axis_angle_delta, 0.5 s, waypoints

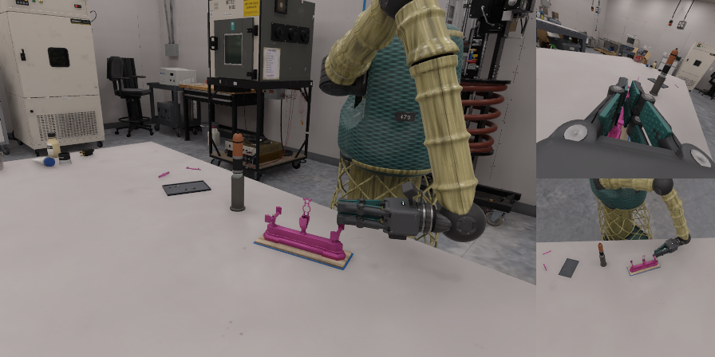R 647 -153 119, -3 -100 -6, -100 3 1, 6. Camera 1378 -160 429, -92 -22 -32, -24 97 3

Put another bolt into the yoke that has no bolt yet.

position: 0.0 0.0 -0.8; rotation: 0.55 -0.76 -0.34 0.3; gripper: 0.0
